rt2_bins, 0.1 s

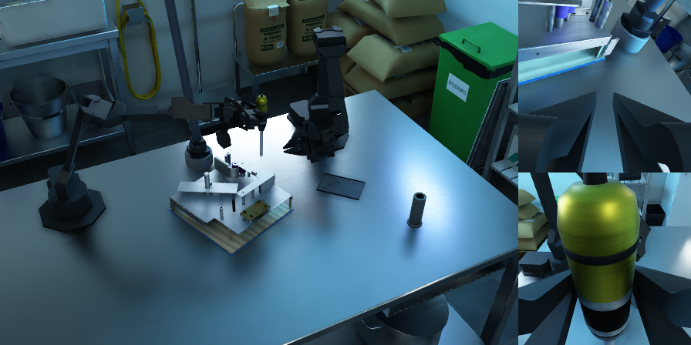R 258 139 321, -11 93 -35, 99 12 1, 34. L 215 246 118, -49 -71 -51, -87 34 37, 13. Camera 1635 -504 1308, -71 32 -63, 42 91 -1

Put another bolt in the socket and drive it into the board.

0 145 119 124 128 128 127 142 132 138 121 152 129 136 206
